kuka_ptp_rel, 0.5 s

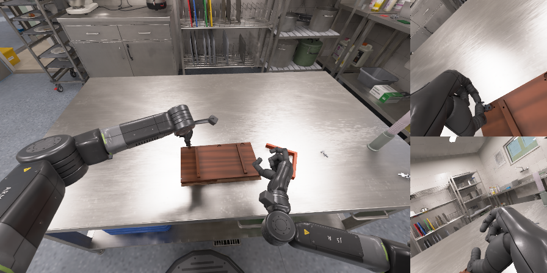R joints 18 52 -67 130 -61 -89 155, 416 -222 151, 93 26 -25, 34 -84 42, 19, tips 17 24 106, 17 71 107, 6 43 74, -10 40 66, -22 39 59. L joints 74 18 -85 84 42 -77 74, 558 36 63, -10 0 -100, -99 -9 10, 0, tips 18 -37 106, 19 -52 107, 6 -45 63, -10 -43 56, -22 -42 51. Torso joints 274. Base. Camera 100 -6 602, 67 -4 -74, -6 -100 0

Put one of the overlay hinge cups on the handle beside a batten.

R: GRIP(18.7)
L: PTP_REL {A1 -0.45, A2 0.03, A3 -0.14, A4 -0.27, A5 -0.40, A6 0.47, A7 0.03}
